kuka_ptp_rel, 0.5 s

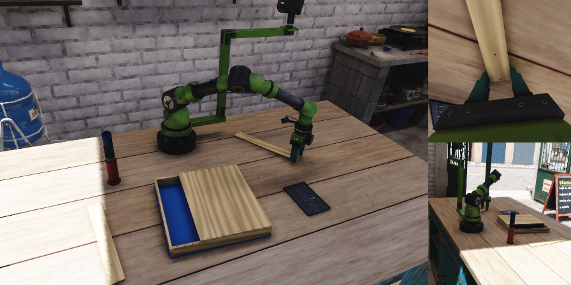R joints -30 57 47 80 -64 72 35, 269 434 19, 0 0 -100, -50 87 0, 45. Camera 1088 -319 751, -76 35 -55, 39 92 5

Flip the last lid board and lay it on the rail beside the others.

PTP_REL {A1 4.14, A2 -8.65, A3 3.28, A4 -0.44, A5 2.77, A6 9.20, A7 -4.24}
GRIP(43.6)
